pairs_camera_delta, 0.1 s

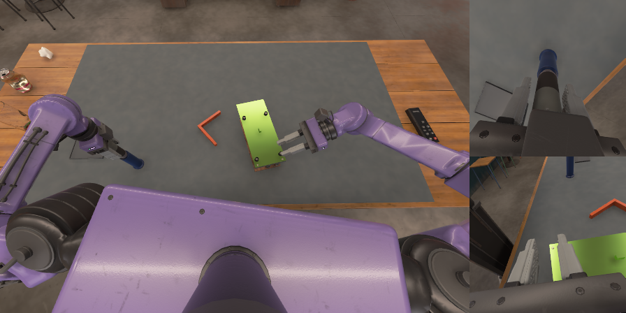R 160 -29 567, -85 37 38, -24 -90 35, 30. L -421 -26 601, -1 36 93, 37 87 -34, 49. Base. Camera 715, 0 -36 -93

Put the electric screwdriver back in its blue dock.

R: position x=+0 y=+0 z=+0 | L: position x=+0 y=+0 z=+1 rotation rx=+0.0 ry=-0.1 rz=+0.0 grip=+12 | base forward=+0 left=+0 turn_left=+0.0
